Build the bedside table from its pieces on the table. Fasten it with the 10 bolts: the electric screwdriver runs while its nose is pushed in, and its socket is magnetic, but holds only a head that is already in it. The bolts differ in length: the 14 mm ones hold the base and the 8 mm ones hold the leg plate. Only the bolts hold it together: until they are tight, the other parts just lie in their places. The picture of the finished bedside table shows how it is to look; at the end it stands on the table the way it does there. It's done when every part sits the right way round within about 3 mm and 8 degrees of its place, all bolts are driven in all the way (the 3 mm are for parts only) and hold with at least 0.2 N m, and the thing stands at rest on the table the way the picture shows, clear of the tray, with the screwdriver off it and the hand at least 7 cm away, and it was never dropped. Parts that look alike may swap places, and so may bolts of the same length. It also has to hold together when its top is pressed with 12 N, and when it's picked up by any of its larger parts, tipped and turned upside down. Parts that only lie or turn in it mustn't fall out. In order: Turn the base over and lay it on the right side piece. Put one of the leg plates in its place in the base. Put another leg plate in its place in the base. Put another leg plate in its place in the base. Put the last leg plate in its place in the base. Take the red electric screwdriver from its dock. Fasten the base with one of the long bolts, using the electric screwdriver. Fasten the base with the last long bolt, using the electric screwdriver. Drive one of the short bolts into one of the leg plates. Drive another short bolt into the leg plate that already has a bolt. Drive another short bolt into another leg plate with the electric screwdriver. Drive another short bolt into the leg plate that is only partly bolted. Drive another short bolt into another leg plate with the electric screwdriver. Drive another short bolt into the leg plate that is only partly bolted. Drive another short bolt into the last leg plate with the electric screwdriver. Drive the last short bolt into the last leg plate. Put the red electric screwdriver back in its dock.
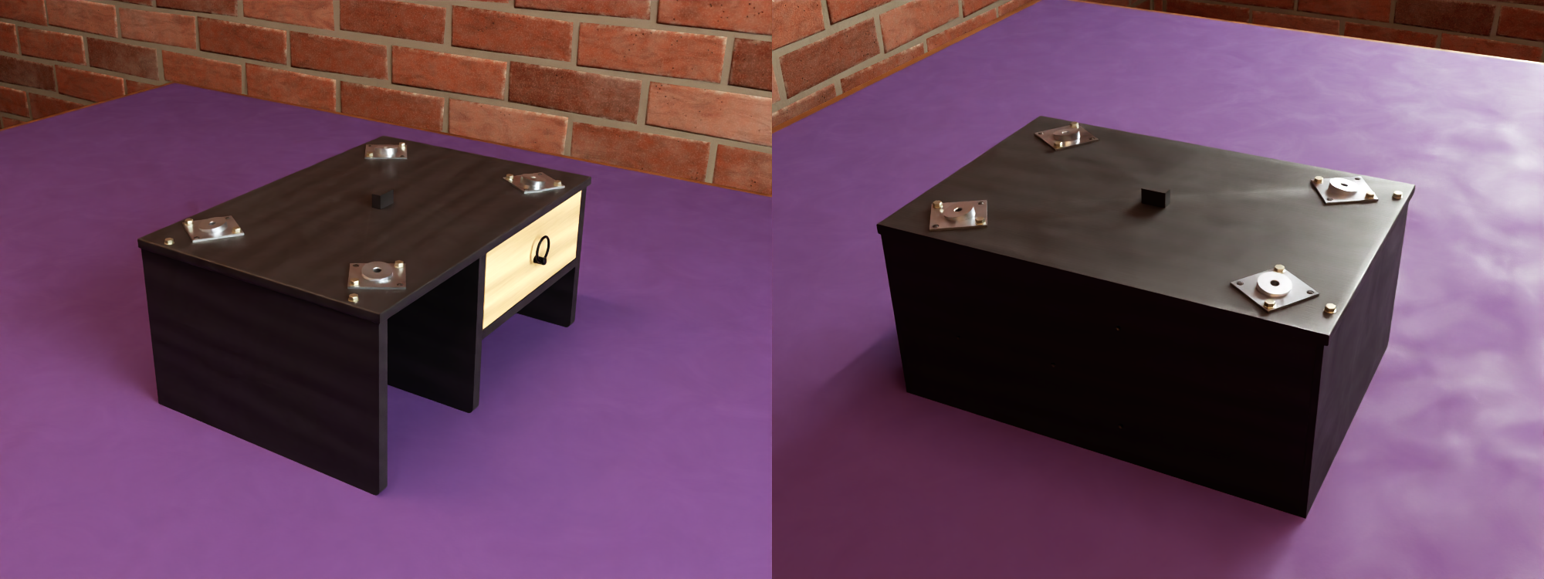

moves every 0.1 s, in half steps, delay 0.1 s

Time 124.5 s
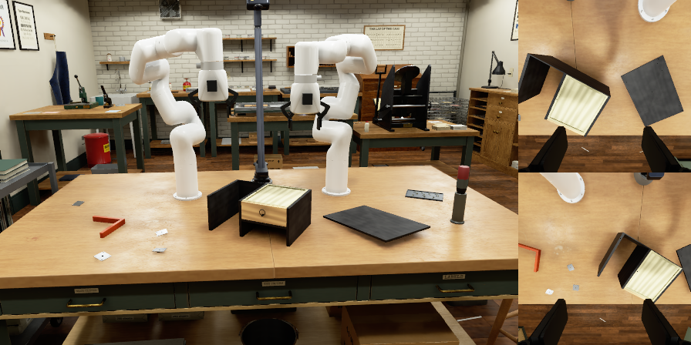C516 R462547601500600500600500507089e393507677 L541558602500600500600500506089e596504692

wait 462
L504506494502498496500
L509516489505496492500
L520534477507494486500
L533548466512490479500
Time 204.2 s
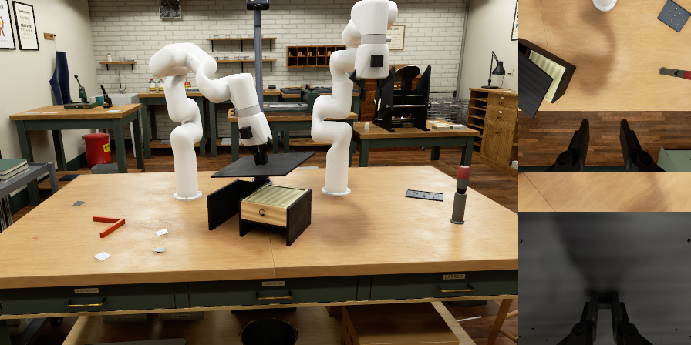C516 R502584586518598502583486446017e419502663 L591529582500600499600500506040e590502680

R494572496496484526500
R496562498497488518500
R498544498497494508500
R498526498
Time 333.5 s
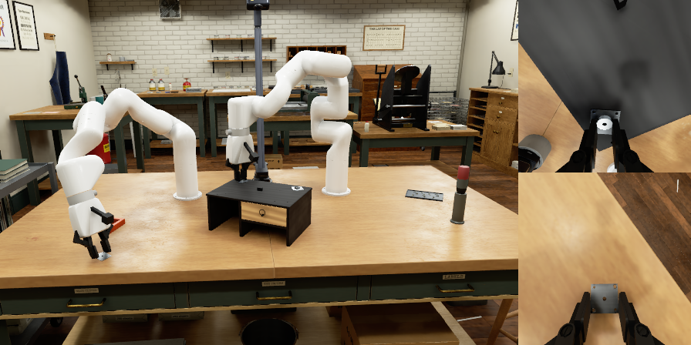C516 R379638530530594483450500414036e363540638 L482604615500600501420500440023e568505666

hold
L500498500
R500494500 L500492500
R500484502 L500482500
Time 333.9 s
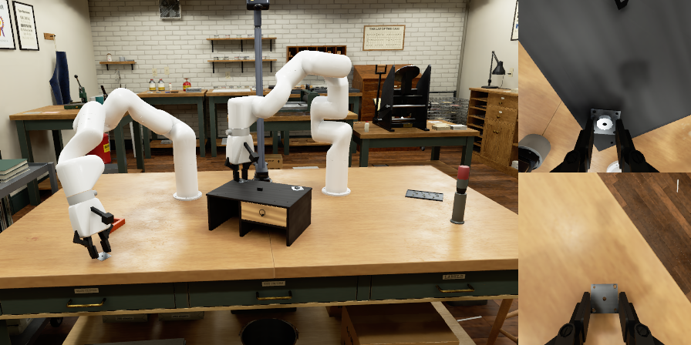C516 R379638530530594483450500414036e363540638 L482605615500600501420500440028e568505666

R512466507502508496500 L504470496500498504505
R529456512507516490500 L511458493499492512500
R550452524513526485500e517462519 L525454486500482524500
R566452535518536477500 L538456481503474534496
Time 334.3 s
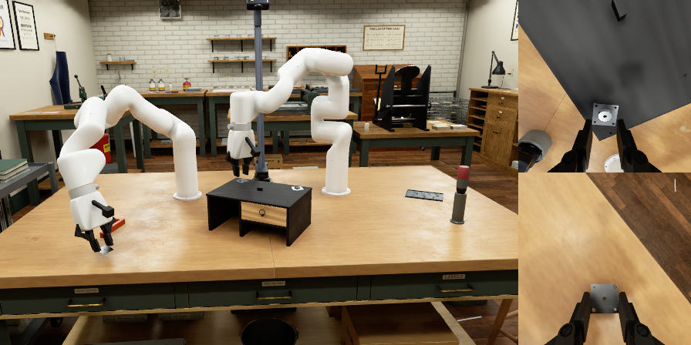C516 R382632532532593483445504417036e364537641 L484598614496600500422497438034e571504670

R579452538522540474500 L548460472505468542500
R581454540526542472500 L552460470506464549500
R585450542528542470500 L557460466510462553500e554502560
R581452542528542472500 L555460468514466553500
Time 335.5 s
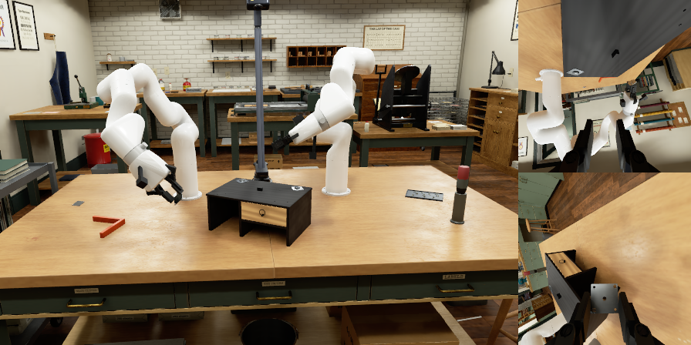C516 R435601559570571493430570515036e378515660 L517570595410544494500487401030e595504695

R583452540544530477500 L507486486514494525500
R583450540544528477500 L491498491509498513500
R585450542546528477500 L482506499
R581452542548526477500 L486502497500500502500
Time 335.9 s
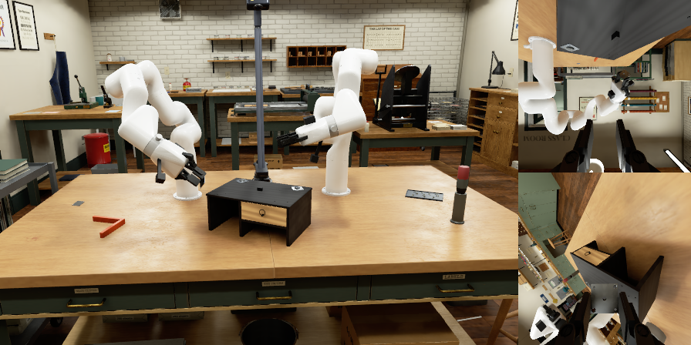C516 R454590568580560497450569553036e382512665 L520567592404526493507500400030e594503690

R583448544550524478500
R577448540548522479500e491504511
R579452542550520480500 L500500500
R577454542552518480500
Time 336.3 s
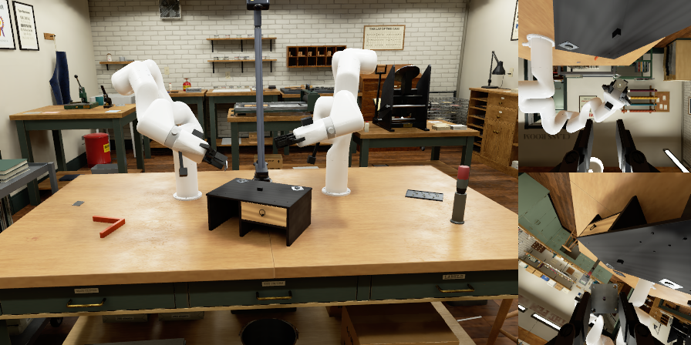C516 R474577579589545502475546585036e382512669 L518567592403525493507500400030e593503689

R579454542552516480500
R577452538550514482500
R572462535541510485500e497502488
R564474527531508488500
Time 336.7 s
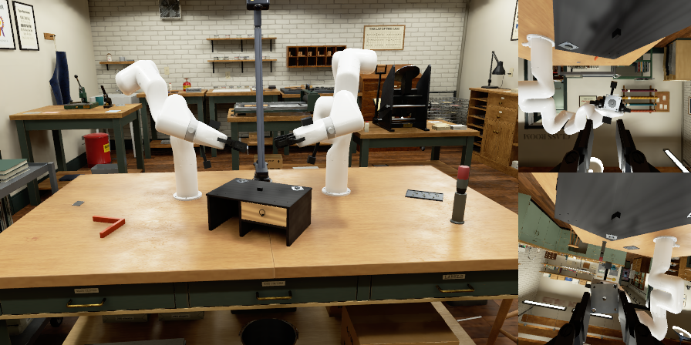C516 R489568587594533506489516598036e382512669 L518567592403525493507500400030e593503689

R547492514519506493500
R539502509
R528504502
R518506499500500500500
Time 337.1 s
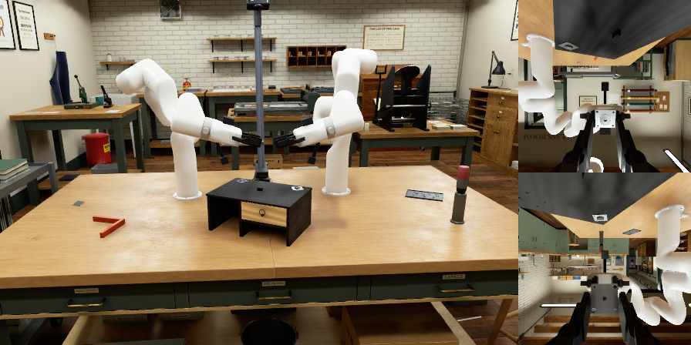C516 R501565591596526507493500600036e384511665 L518568592403525493507500400030e593503689

R508504499
hold
hold
hold
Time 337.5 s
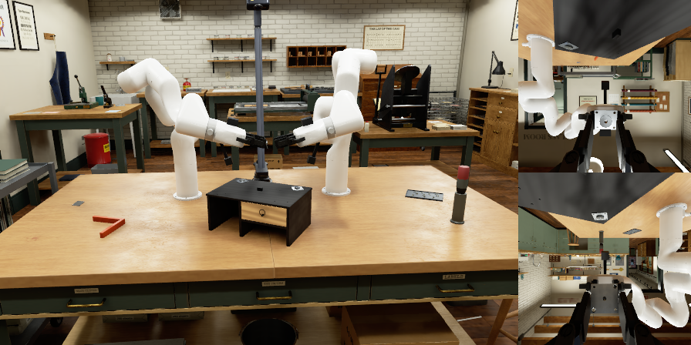C516 R503566591596526507493500600036e386510663 L518567592403525493507500400030e593503689

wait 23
L498500500
L494502500
L488504497
L480504497
L472504496500502502500
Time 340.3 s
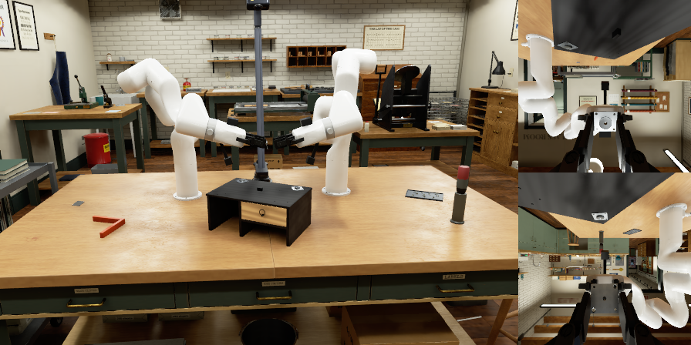C516 R503566591596526507493500600036e386510663 L517568591403525493507500400030e593503688

L474506496
L482504497
L488502497
hold
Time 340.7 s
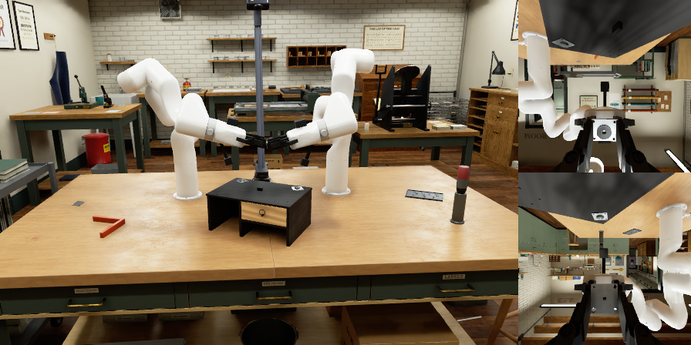C516 R503566591596526507493500600036e386510663 L512569590403524494506500400030e591502685

L498502500
L498500502500500500470
hold
hold
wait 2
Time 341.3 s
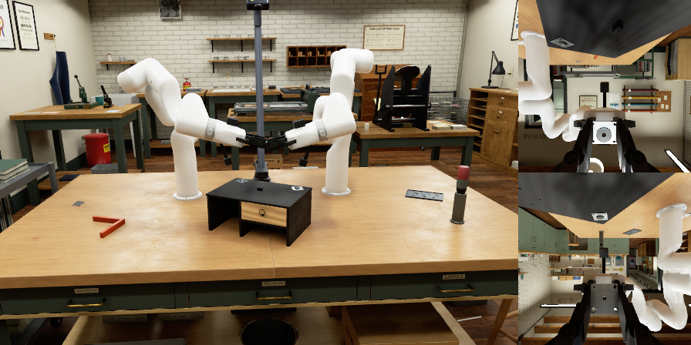C516 R503566591596527507493500600036e386510663 L511569590403524494506500400030e591502685

hold
hold
hold
hold
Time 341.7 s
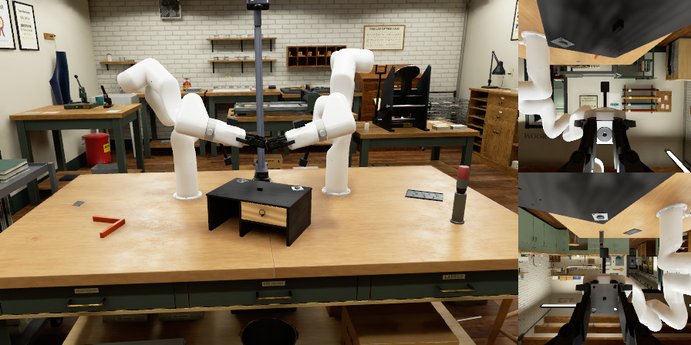C516 R503566591596526507493500600036e386510663 L511569591403524494506500400020e591502685

hold
hold
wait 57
R502500502500500500515
hold
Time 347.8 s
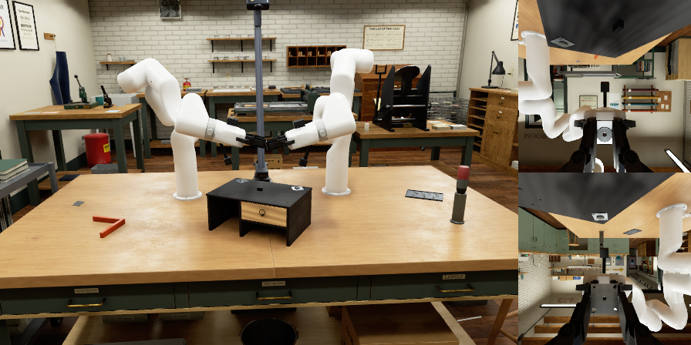C516 R503566591596527506493500600036e386510663 L511569591403524494506500400019e591502685

hold
R500500500 L500500498
hold
hold
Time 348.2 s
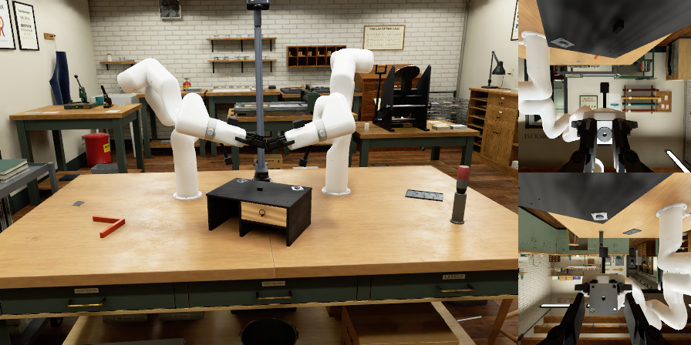C516 R503566591596527507493500600051e386510663 L511569591403524494506500400019e591502685

hold
R494502498 L506498500
R484504499 L514496501498500498500
R466510497 L524500496495502492500
R450514496500500502496e476512520 L527506490489506483500
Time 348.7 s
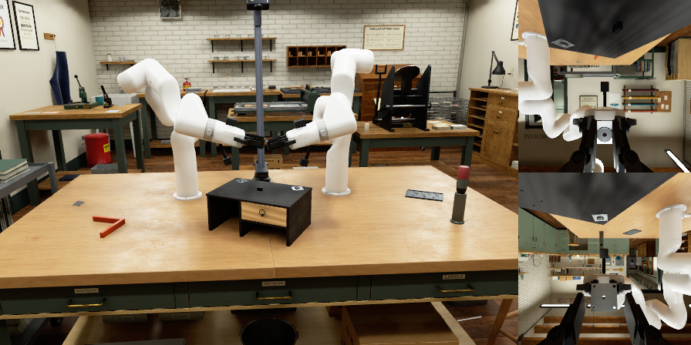C516 R501567591596526507493500600051e384511665 L513569591404526494506498400019e591502686

R434522497498500506500 L517518481480510470500
R422526498495498510500 L506530472473514458500
R412528495495498516500 L496536468470518452500
R406528493495498518500 L495534465468520449500
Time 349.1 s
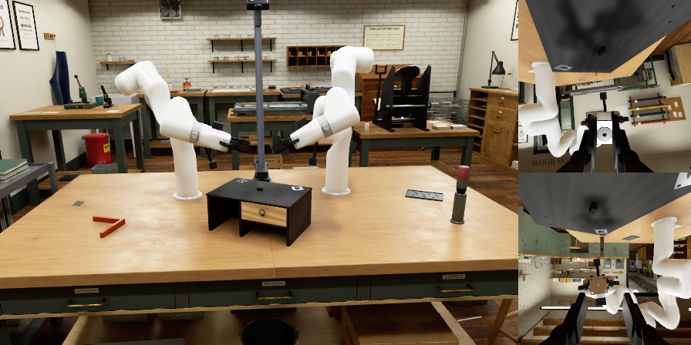C516 R488571590595530506493502600047e380513671 L516573587410544496497485401019e590502684

R405530487493496519500e504500530 L492536467470526448500
R403530479493496519500 L495536465472528446500
R406528471495496518500 L497536466476530448500
R406528467495496518500e519488487 L494536467478534448500
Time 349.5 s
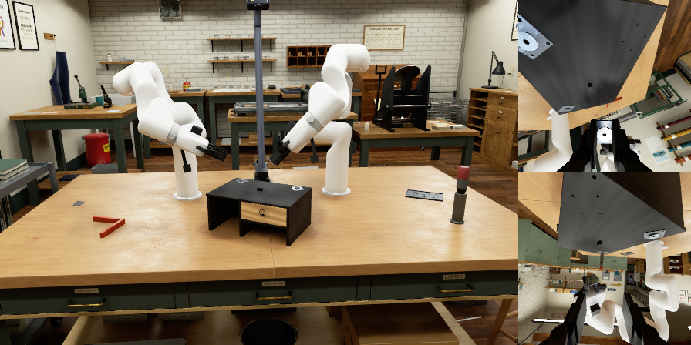C516 R467577587590543505492506599047e381513679 L515580579433574498469469410019e584502678

R407526463495496520500 L497538466482536447500
R408524465495496518500 L495534465486536449500
R408522473495496518500e516490479 L496536468490538451500
R403524479495496518500 L496536470492538451500
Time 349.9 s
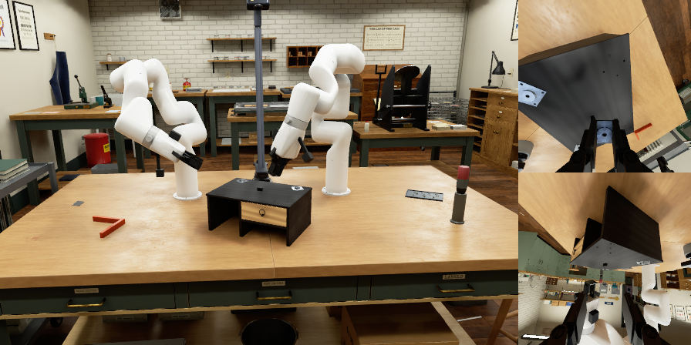C516 R447583580584555505488509599047e385510676 L514588571465594499436476427019e577504667

R401526485495494518500 L498536474495532458500
R401526489495494518500e507496481 L498532478498526468500
R402526493495496518500 L501526486499516480500
R402528501497496518500 L498518496501506490500
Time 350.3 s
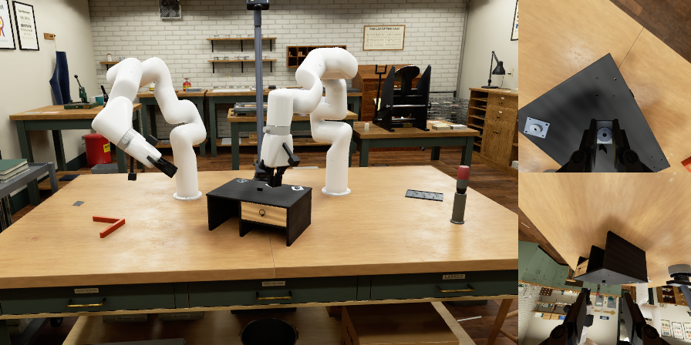C516 R426588576576565505484512598047e387509672 L514596565495600500416496446019e568508656

R401526509497496518500
R403524515495496518500 L500504500500500500500
R404524521495496518500e493504508
R406522525497496518500 L502500500
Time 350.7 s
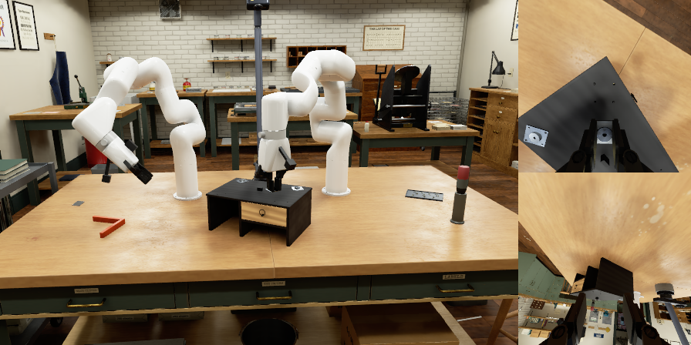C516 R403594578567574504479513597047e388509671 L513598565500600501414500449019e566509654

R406522529497496518500
R411524535495494518500
R415526542497494516500
R415522544497496516500
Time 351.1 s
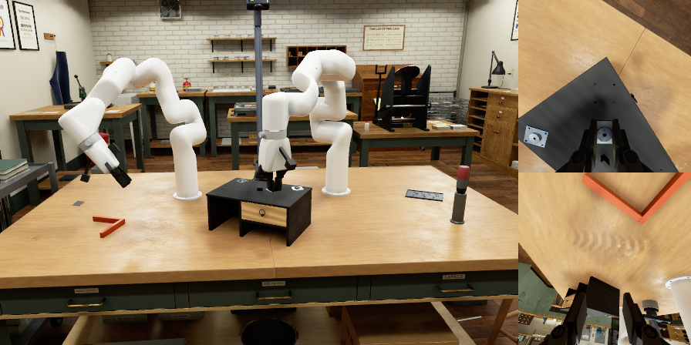C516 R383600585557582503474514596047e387509674 L514598565500600501414500449019e566509654

R414522550497496518500
R418522552497496518500
R425522559497494516500
R427522567497494516500
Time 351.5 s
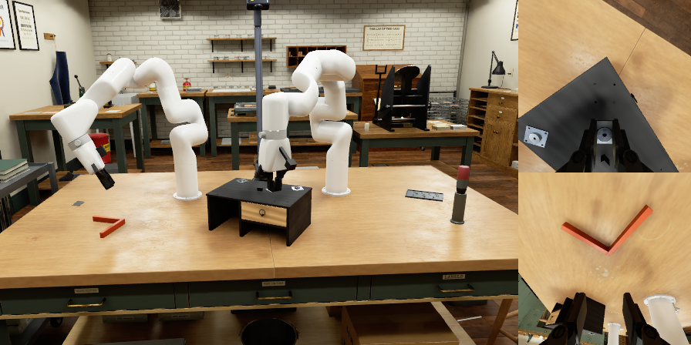C516 R364605595546589503470513594047e388509677 L514598565500600501414500449019e566509654

R433522569497496518500
R435522571497496518500
R436526577499494516500
R442528580499494516500e516500527
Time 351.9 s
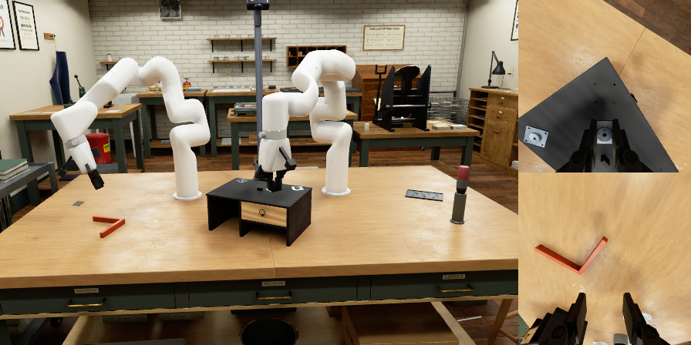C516 R347610613533594501464511593047e393508683 L514598565500600501414500449019e566509654

R448526580499496518500
R448522582497496518500
R446518574497494518500
R438520572499494516500
